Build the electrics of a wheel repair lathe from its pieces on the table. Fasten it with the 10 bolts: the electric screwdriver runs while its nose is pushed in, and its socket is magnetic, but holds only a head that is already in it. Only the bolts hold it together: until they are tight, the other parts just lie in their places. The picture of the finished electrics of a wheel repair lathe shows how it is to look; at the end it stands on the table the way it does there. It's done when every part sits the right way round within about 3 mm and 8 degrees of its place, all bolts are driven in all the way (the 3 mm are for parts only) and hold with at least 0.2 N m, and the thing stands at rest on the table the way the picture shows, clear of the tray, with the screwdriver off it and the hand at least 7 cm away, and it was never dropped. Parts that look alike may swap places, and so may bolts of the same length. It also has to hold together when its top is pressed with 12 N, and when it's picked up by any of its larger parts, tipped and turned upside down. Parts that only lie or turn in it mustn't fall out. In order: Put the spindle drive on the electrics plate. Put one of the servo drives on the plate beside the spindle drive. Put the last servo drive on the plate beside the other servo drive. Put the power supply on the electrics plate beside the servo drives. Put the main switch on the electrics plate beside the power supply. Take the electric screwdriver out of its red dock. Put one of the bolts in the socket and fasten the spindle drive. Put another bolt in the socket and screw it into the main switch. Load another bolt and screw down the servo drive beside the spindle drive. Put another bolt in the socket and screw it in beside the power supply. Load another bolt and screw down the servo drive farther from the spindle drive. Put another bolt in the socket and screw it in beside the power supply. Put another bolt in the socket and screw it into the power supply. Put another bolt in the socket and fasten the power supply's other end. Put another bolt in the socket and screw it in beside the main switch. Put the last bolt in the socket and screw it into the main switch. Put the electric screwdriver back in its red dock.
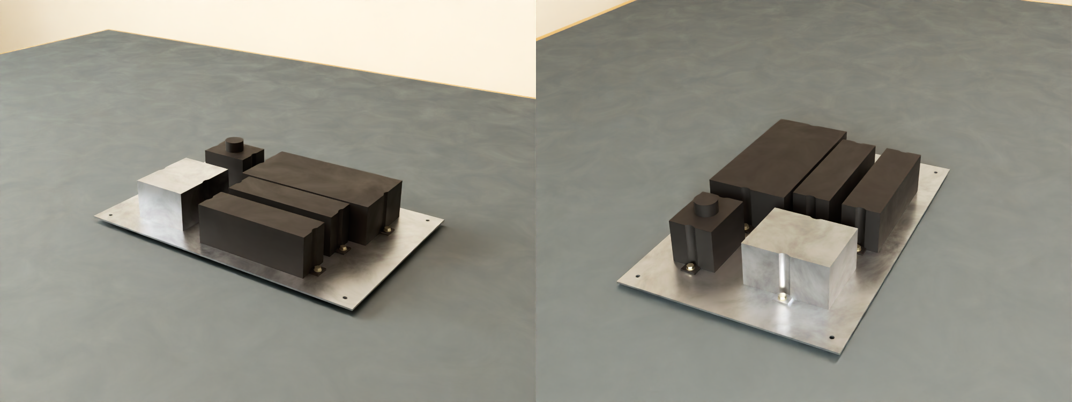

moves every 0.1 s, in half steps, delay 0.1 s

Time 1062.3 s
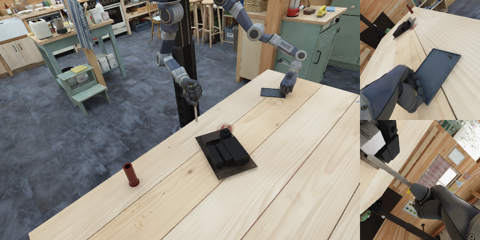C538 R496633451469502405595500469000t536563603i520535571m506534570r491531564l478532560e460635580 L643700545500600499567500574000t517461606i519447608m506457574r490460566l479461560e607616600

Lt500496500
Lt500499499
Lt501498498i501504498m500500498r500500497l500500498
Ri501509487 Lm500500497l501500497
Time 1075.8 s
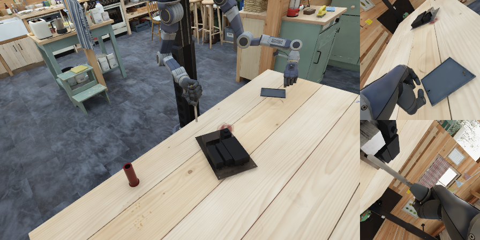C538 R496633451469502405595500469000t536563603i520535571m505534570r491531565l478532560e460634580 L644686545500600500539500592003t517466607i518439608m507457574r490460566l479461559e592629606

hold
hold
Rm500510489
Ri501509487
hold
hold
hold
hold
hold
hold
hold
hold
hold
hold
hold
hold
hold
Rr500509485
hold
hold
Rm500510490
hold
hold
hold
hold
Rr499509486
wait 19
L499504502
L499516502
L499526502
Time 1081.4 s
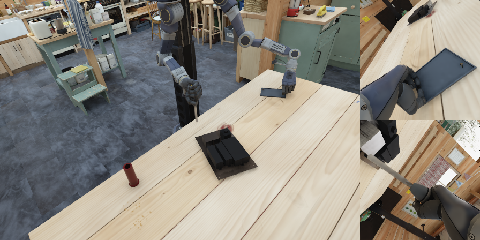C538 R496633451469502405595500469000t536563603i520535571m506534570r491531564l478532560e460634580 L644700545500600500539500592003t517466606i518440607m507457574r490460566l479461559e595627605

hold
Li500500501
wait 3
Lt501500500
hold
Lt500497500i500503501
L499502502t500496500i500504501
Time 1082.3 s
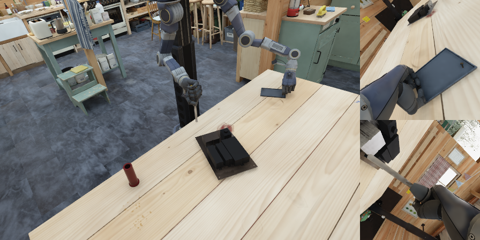C538 R496633451469502405595500469000t536563603i520535571m506534570r491531564l478532560e460634580 L644700545500600499539500592002t518466606i518441607m507457574r490460566l479461559e595627605

Li500504500
L498500503t500497500i501505500
Ri501509486 Li501505500
hold
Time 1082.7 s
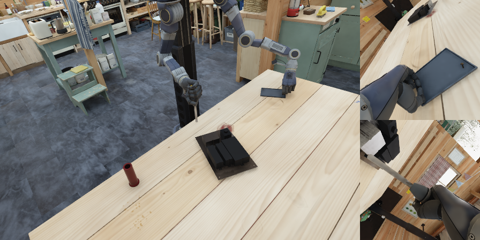C538 R496633451469502405595500469000t536563603i520535571m506534570r491531564l478532560e460635580 L644700545500600500539500592000t518461606i519447607m507457574r490460566l479461559e595627605

Rr499510487 Lt500497500i500503500
Lt500499499i500501499m500500499
Lt500498498i500503498m500500497r500500497l500499498
Ll501500497
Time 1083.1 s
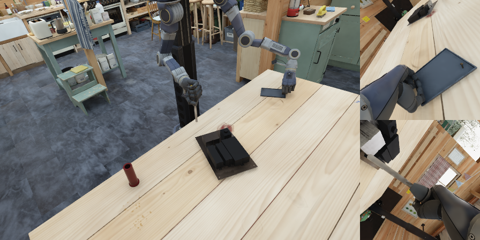C538 R496633451469502405595500469000t536563603i520535571m506534570r491531565l478532560e460634580 L644700545500600500539500592000t518461606i519448608m507457574r490460566l479461559e595627605

Lt500497499m500500497r500500497l501500497
Lm500500497r500500497l501500498
Rm499509489 Lm500500497r500500497l500500498
Lm500500497r500500497l500500498
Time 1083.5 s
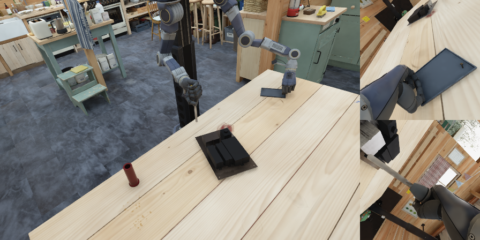C538 R496633451469502405595500469000t536563603i520535571m506534570r491531565l478532560e460634580 L644700545500600500539500592000t518461606i519448607m507456570r490460562l479461556e595627605

Lm500500497r500499498l500499498
Lt501494496i502507496
Lt502488493i503512493
Lt503483489i503516488m500499498r499499499l500499499
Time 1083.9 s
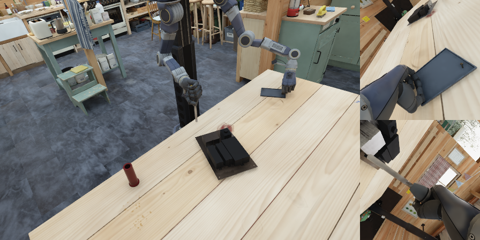C538 R496633451469502405595500469000t536563603i520535571m505534570r491531565l478532560e460634580 L644700545500600500539500592000t518460606i521449607m507456566r490459559l479460554e595627605

Lr500499498l500499498
Rm500510490 Lm500499498
Lm500500498r500499498
Ll500500499
hold
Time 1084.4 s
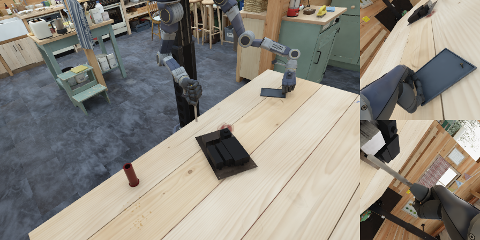C538 R496633451469502405595500469000t536563603i520535571m505534570r491531565l478532560e460634580 L644700545500600500539500592000t517460606i519448607m507455563r490457556l478459551e595627605

Rr500509486
hold
Lr500499499
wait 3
Ri502509487 Lt503485491i503514490
Lt501494497i501506497
Lt500501500i500499500
Lt500502500i500498500
Lt500503500i500496500
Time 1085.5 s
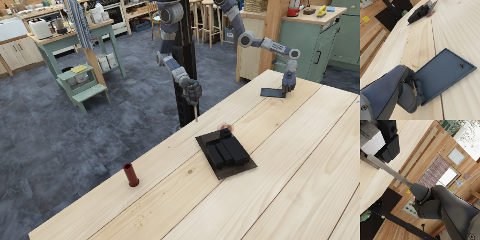C538 R496633451469502405595500469000t536563603i520535571m505534570r491531565l478532560e460634580 L644700545500600500539500592000t517461606i519448608m507456563r490457556l478459551e595627605

Ri501509487 Lt500505500i499495500
Rm500510489r499509486 Li499492501m500501504r500502504l500500502
Li499492501m500500506r500501503l500501503
Li499493501m499500506r500502507l501502506
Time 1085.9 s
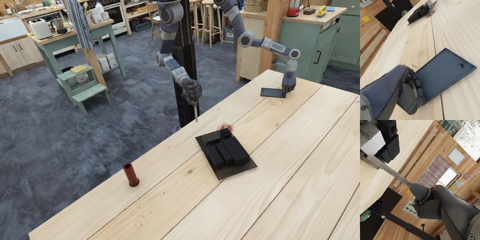C538 R496633451469502405595500469000t536563603i520535571m505534570r491531565l478532560e460634580 L644700545500600500539500592002t517466606i519442607m507456565r490458558l478459552e595627605

Lt501500501m499500506r500500504
Lm500501505r500500504l500500503
Li499499501r500500502l500500502
Li499498501m500500502r500501503l500501502
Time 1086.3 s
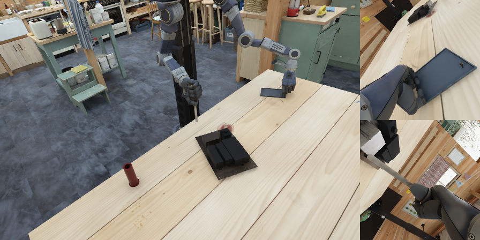C538 R496633451469502405595500469000t536563603i520535571m505534570r491531565l478532560e460634580 L644700545500600500539500592004t518466607i518437607m507457573r490459564l478460558e595627605

Lt500497498i500502499r500501502
Lt501493496i501506497m500500497r500500498l500500498
Lt501490495i502510496l501499497
Lt501493497m500500497r500500497
L501490503t499507503i499497503m500500502r500501503l500500502
